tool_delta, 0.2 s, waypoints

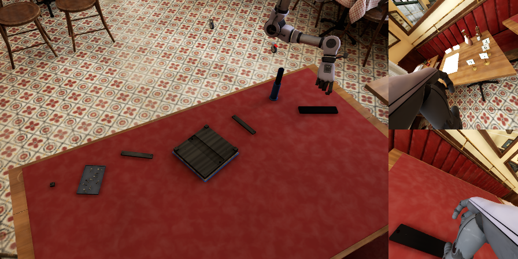R 654 1052 1133, 0 100 -1, -18 -1 -98, 33, tips 15 13 111, 24 79 112, 5 43 74, -11 40 66, -27 38 59. L 1109 932 1648, -1 100 0, -82 0 57, 17, tips 15 -24 108, 23 -69 109, 5 -44 74, -11 -40 66, -27 -38 59. Base. Camera 1205, 0 77 64, 100 0 0

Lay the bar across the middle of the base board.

R500500502500500500499t500500500i500500500m500500500r500500500l500500500 L500500500500500500499t500500500i500500500m500500500r500500500l500500500 B500500500
